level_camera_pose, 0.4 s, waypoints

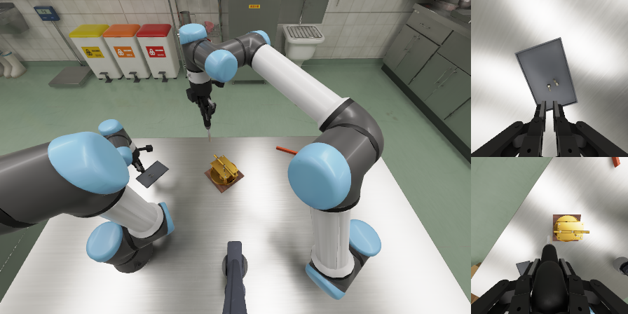R -121 489 587, 0 100 1, 64 1 -77, 35. L -472 772 503, 1 100 -1, 59 -1 -81, 11. Camera 856, 0 80 60, 100 0 0
R470622397500600501564501423035 L382693376501600499559499419011

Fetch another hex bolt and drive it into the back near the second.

R470622397500600501564501423025 L382695376501600500559500419011
